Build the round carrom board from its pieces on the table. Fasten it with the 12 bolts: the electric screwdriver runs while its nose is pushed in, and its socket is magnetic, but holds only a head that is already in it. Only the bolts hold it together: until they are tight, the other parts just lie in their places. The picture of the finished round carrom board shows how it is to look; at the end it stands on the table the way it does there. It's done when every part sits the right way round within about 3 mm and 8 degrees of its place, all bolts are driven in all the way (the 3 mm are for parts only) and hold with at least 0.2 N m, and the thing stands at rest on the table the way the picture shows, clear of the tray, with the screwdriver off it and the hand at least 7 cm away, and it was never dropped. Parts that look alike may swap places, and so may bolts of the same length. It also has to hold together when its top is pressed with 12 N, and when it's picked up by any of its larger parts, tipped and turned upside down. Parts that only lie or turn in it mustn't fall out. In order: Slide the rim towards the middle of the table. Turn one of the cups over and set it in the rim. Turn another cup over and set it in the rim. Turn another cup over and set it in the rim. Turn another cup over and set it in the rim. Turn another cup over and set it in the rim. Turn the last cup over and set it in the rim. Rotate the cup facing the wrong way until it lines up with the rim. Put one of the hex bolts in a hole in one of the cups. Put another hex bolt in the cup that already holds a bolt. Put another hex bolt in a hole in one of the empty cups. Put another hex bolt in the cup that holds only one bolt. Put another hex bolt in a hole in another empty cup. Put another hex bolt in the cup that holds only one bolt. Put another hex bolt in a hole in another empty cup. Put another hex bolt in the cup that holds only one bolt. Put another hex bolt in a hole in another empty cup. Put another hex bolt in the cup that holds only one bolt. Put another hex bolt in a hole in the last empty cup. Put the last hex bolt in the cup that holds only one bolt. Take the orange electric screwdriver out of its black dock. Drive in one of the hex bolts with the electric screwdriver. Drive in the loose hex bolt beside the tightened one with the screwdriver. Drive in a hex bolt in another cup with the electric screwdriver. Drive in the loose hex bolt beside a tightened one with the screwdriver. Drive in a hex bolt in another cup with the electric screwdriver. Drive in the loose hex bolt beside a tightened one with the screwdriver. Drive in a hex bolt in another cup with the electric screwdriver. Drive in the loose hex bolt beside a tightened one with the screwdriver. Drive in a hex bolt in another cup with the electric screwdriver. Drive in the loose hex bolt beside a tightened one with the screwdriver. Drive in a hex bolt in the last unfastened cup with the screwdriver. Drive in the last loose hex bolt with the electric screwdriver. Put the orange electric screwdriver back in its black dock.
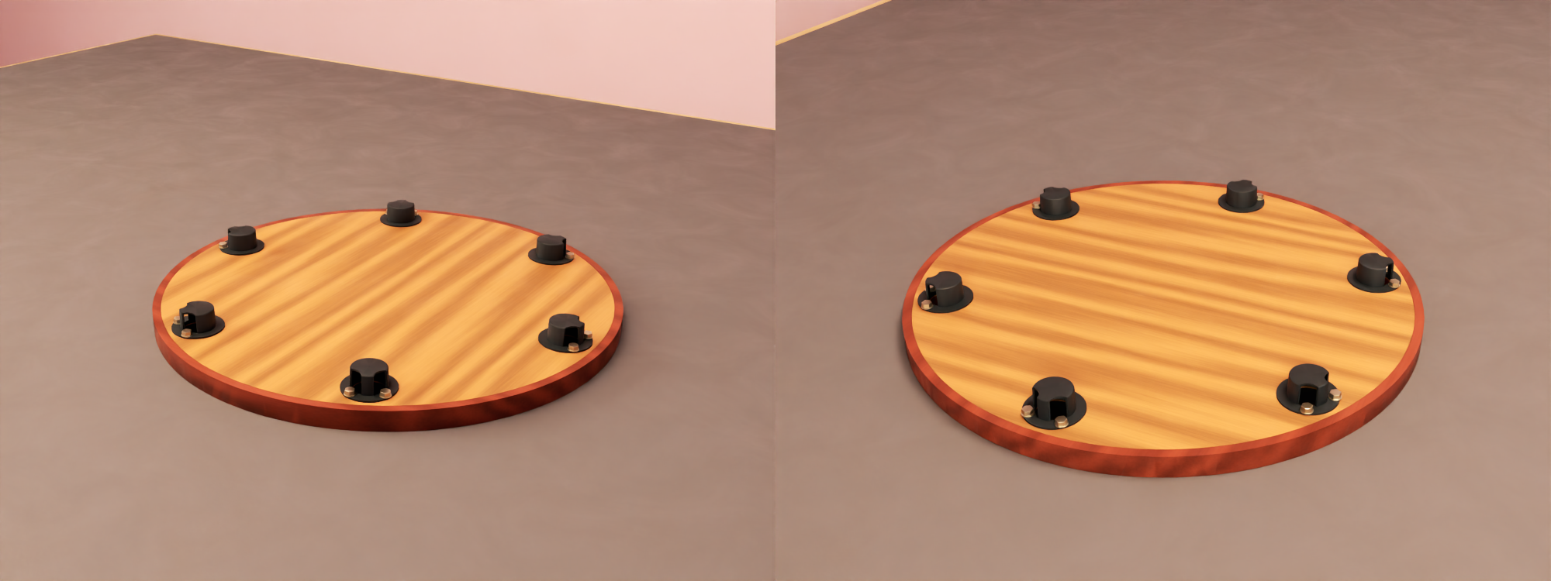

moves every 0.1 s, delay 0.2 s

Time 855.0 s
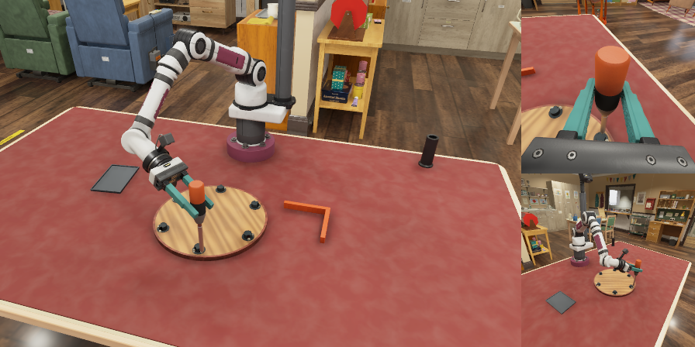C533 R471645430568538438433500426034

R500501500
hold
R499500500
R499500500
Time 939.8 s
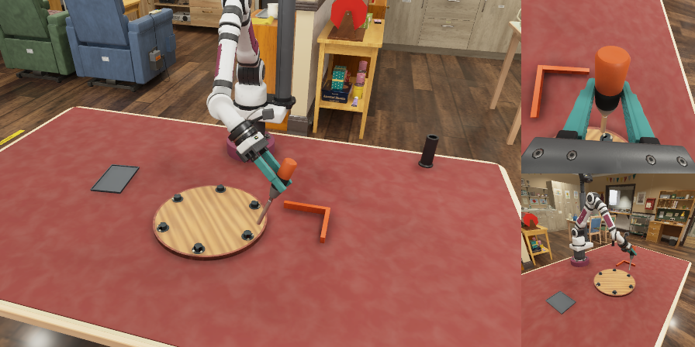C533 R521640453564565459464479409034

R540465534503487497500
R540467536503487497500
R539471535503487497500
R539475533503487497500
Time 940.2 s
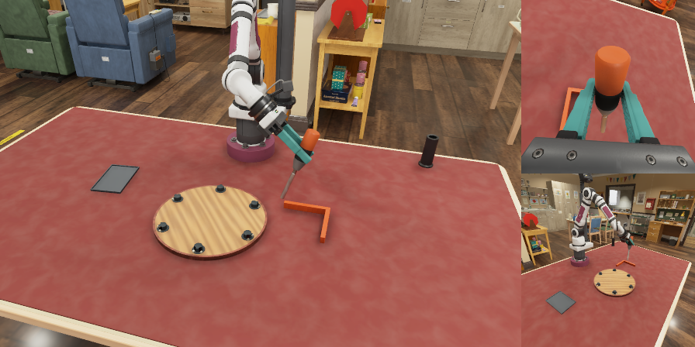C533 R537626466572564472478483404034

R539482532503487496500
R540489532503488496500
R540493532504488497500
R539495533503487497500
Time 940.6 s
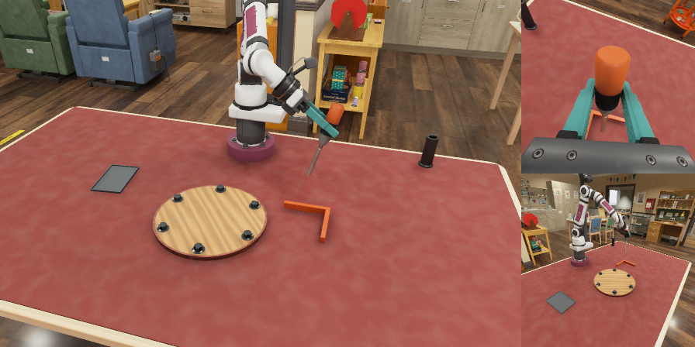C533 R553617479577562488494488401034

R538497533503487497500
R538497533503488497500
R538498532503488497500
R538498532503488496500
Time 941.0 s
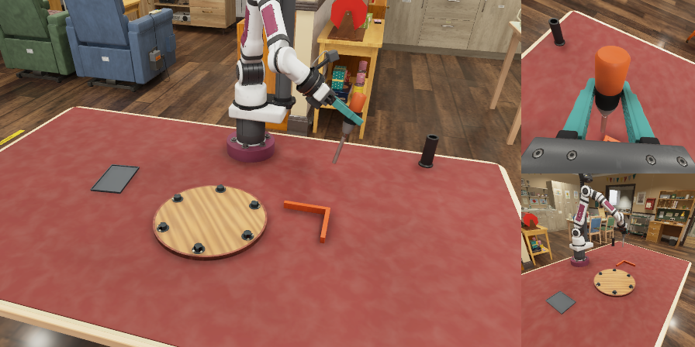C533 R569616492580560504511492401034

R538498532503488496500
R538497531503488497500
R538497530503488497500
R537499529503488497500
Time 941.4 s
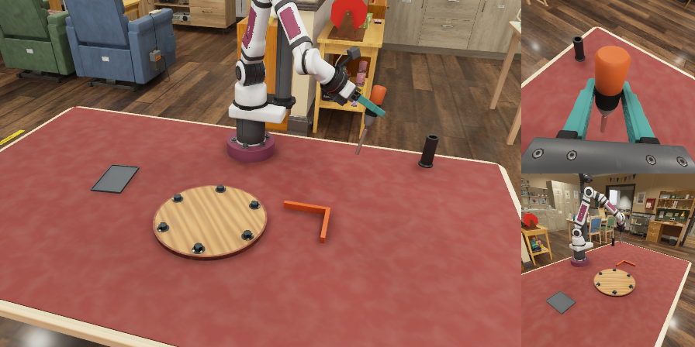C533 R586615504581556520527495404034

R537499530503488497500
R537498531503488497500
R537498531503488497500
R537498531504488496500
